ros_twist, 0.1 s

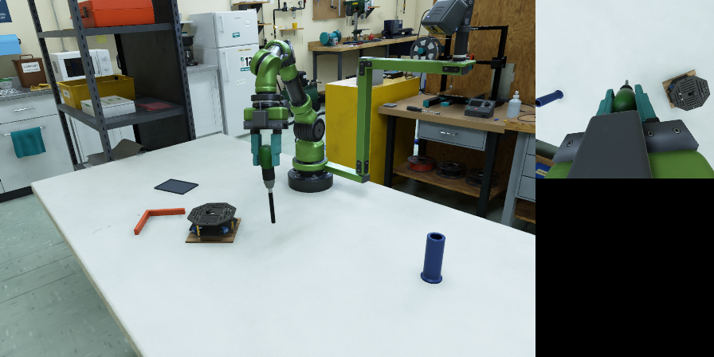R 425 288 281, 21 18 -96, 51 -86 -4, 36. Camera 946 965 590, -56 -73 -38, -77 63 -6

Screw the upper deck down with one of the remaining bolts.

twist: {linear: {x: 0.046, y: -0.218, z: -0.015}, angular: {x: -0.09, y: 0.05, z: -0.45}}
gripper: {position: 0.001}
